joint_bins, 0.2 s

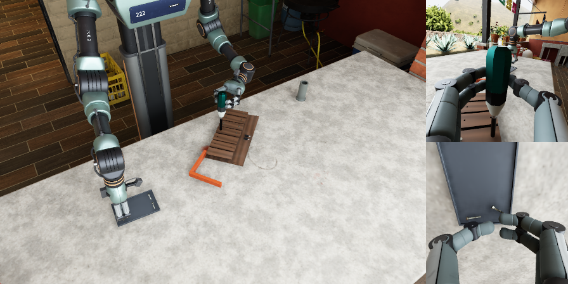R joints 32 17 51 9 -80 -6, 577 -422 33, 6 -10 -99, 100 -7 6, 6, tips 0 -12 129, 12 11 131, -12 11 131. L joints -20 12 98 109 -60 -13, 412 98 169, 49 -87 0, -87 -49 3, 27, tips 0 23 145, 12 -21 147, -12 -22 146. Torso joints 781. Base. Camera 1252 -496 964, -59 39 -70, 55 84 0

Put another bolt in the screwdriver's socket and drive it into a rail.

130 125 116 124 144 116 12 128 128 128 128 128 128 128 128 128 134 126 136 101 131 168 24 128 128 128 128 128 128 128 128 128 128 128 128 128
